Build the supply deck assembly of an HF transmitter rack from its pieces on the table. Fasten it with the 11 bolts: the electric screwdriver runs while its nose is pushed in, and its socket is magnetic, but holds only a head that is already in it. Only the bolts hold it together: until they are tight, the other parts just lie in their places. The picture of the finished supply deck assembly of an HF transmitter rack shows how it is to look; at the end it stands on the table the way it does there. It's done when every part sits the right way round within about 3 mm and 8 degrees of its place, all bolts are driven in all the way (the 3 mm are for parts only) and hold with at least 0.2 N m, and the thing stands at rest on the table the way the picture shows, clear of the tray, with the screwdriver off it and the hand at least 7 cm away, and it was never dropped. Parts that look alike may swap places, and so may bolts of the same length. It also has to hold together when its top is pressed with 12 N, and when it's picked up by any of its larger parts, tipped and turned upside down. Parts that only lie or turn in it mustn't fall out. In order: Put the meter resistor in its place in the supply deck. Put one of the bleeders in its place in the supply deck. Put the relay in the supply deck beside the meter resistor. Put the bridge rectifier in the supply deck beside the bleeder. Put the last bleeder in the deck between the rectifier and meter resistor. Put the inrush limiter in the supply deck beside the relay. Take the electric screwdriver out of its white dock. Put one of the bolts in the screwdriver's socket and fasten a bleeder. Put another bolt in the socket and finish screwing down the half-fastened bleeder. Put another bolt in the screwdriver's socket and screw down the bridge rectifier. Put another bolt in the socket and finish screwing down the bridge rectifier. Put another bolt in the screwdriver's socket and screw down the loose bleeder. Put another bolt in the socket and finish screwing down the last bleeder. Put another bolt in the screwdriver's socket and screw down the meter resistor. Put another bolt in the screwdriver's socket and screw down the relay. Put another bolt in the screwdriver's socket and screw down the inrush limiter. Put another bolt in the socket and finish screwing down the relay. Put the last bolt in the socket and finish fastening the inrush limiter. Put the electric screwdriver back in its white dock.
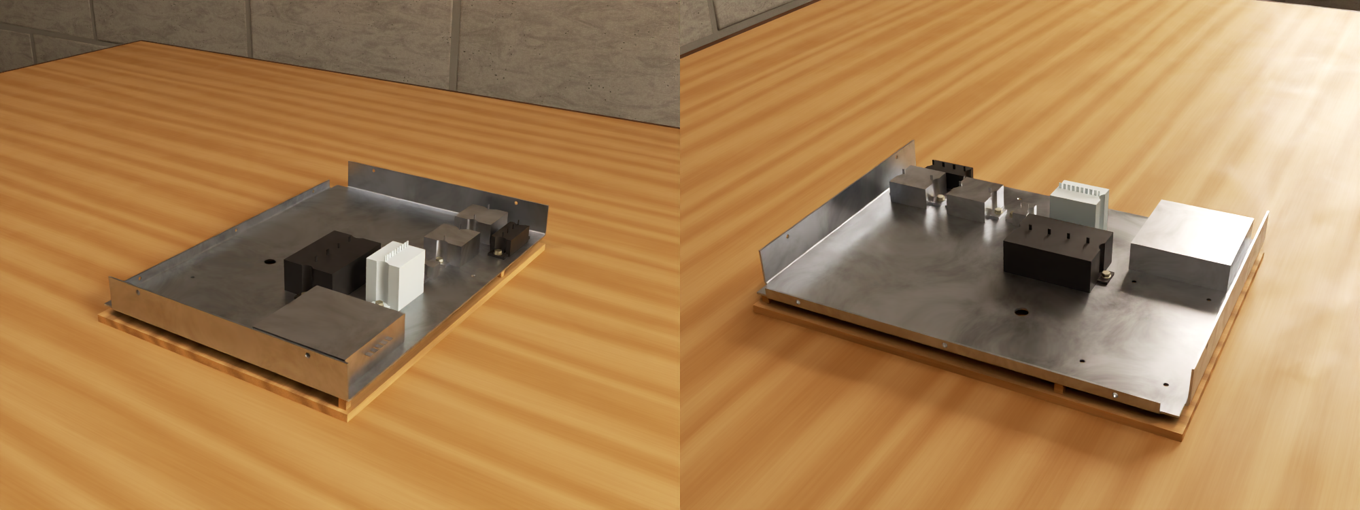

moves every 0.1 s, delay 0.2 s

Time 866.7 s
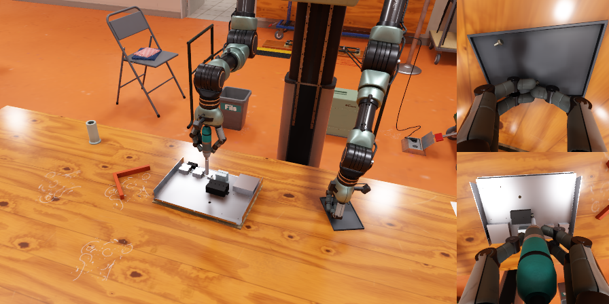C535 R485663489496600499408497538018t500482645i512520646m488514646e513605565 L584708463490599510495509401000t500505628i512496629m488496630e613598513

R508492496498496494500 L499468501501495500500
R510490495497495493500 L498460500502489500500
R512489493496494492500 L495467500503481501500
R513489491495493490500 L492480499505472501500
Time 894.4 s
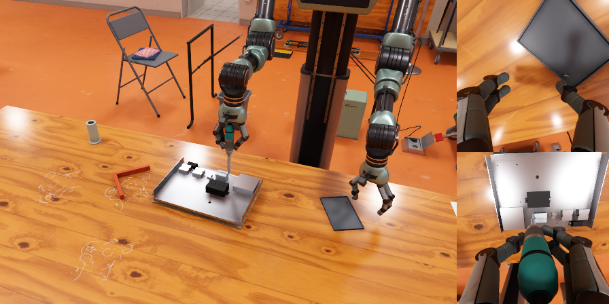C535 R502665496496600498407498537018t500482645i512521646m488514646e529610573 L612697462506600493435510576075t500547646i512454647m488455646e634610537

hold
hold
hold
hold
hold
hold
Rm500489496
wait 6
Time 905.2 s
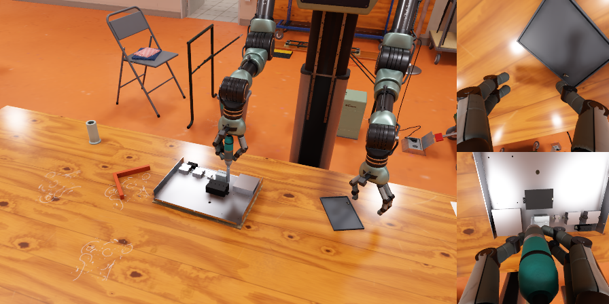C535 R502676496496600497407497537018t500482645i512521646m488514646e529610574 L612697462506600493435510576075t500547646i512454647m488455646e634610537

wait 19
R501500501
R501503501
R501505502
R501505503 L500499501
hold
R500504502
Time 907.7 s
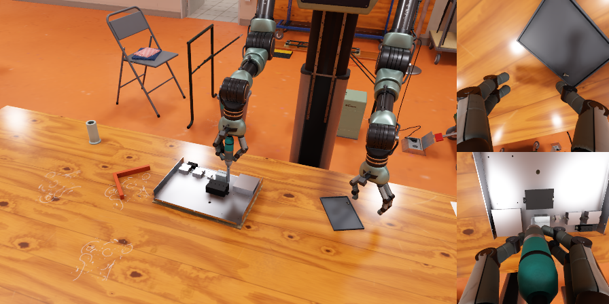C535 R502677496495600497407497537018t500482645i512521646m488514646e529610573 L612697463506600493435510576075t500547646i512454647m488455646e634610537

R500505502
R500505503
R500505503
R500505502
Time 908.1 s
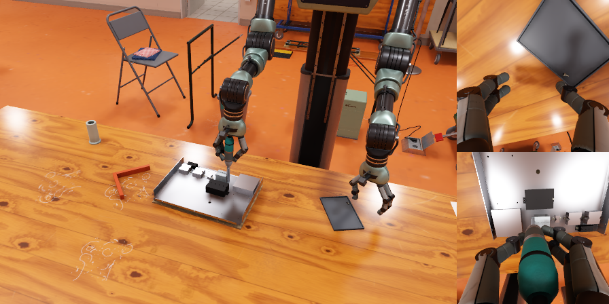C535 R502677496495600496407497537018t500483645i512521646m488514646e529610574 L612697463506600493435510576075t500547646i512454647m488455646e634610537

hold
R501505502
R502505503
R502506504
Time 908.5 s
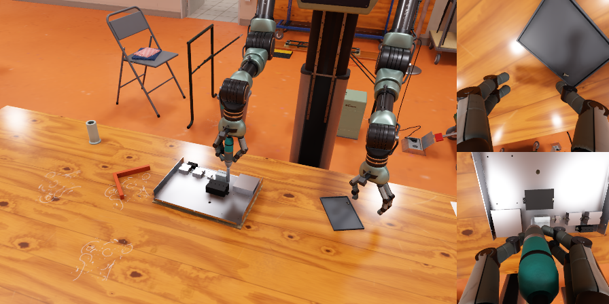C535 R502678496495600496407497537018t500483645i512521646m488514646e529610573 L612697463506600493435510576075t500547646i512454647m488455646e634610537

R500506504
hold
R499505502
hold
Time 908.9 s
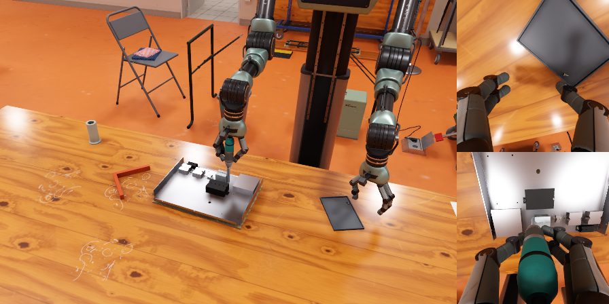C535 R502678496495600496407497537018t500483645i512521646m488514646e529610574 L612697463506600493435510576075t500547646i512454647m488455646e634610537

R500506501
R501506502
hold
hold
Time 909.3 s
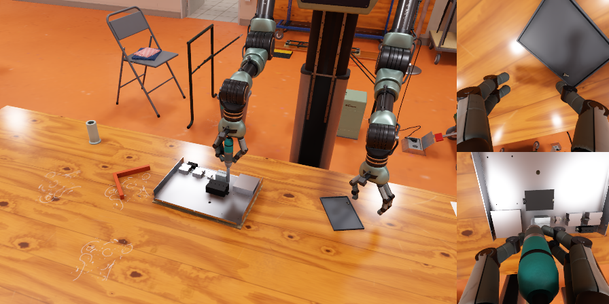C535 R502678496495600496407497537018t500483645i512521646m488514645e529610573 L612697463506600493435510576075t500547646i512454647m488455646e634610537

hold
hold
hold
hold
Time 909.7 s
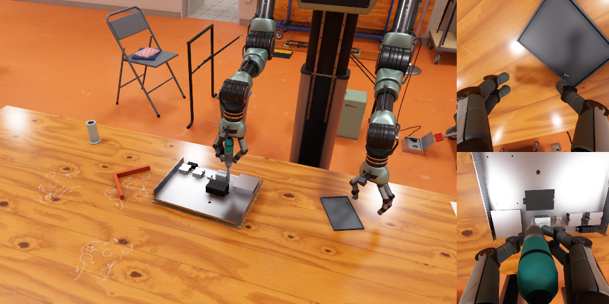C535 R502678496495600496407497537018t500483645i512521646m488514646e529610573 L612697463506600493435510576075t500547646i512454647m488455646e634610537

hold
hold
R500505503
R500506503
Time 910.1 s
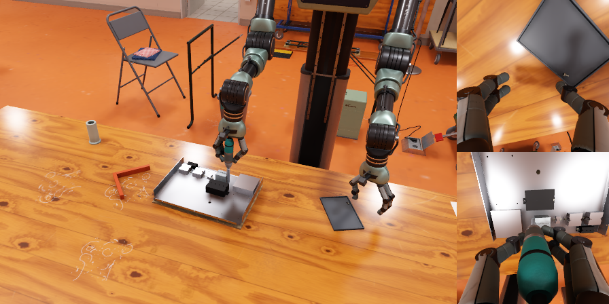C535 R502678496495600496407497537018t500483645i512521646m488514646e529610573 L612697463506600493435510576075t500547646i512454647m488455646e634610537

hold
hold
Ri500474489
Rt500523489i500472488m500491497
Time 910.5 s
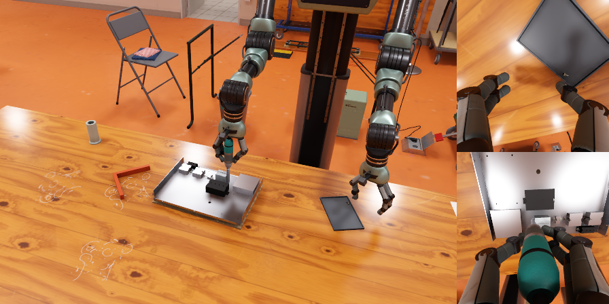C535 R502679496495600496407497536017t500483644i512521646m488513645e529610573 L612697463506600493435510576075t500547646i512454647m488455646e634610537

hold
R501506503
hold
hold
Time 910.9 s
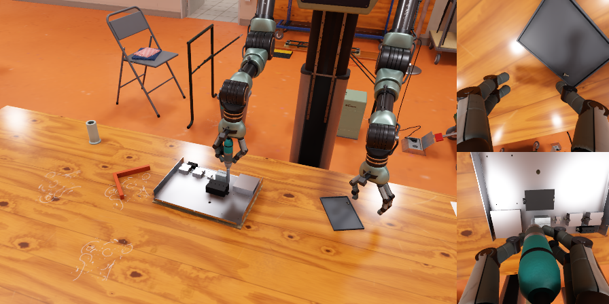C535 R502679496495600496407497537017t500483644i512521646m488513645e529610573 L612697463506600493435510576075t500547646i512454647m488455646e634610537

hold
hold
hold
Ri500471487
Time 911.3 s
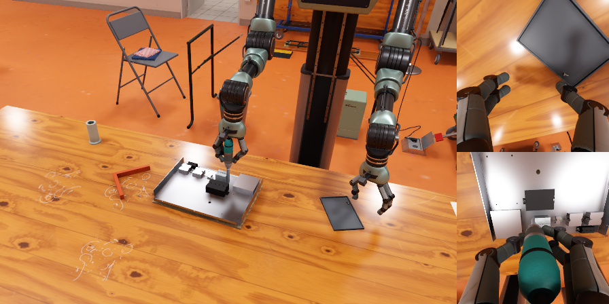C535 R502679496495600496407497537017t500483644i512521646m488513645e529610573 L612697463506600493435510576075t500547646i512454647m488455646e634610537

Rt500521490i500474489m500492497
Rt500510496i500488496m500496499
Rt500499500i500500501m500501500
Rt500498500i500501500m500502500
R500506503t500497500i500502500m500503500
Rt500497500i500503500m500504500
Rt500489501i500509500m500514501
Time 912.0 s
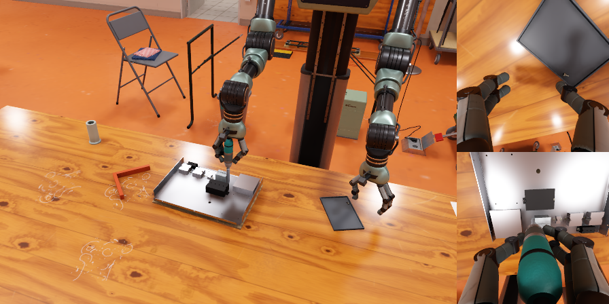C535 R502679496495600496407497537022t500481644i512524646m488515645e529610573 L612697463506600493435510576075t500547646i512454647m488455646e634610537

Rt500482501i500517500m500525501
Rt500484501i500513500m500519501
Ri500506500m500511500
hold
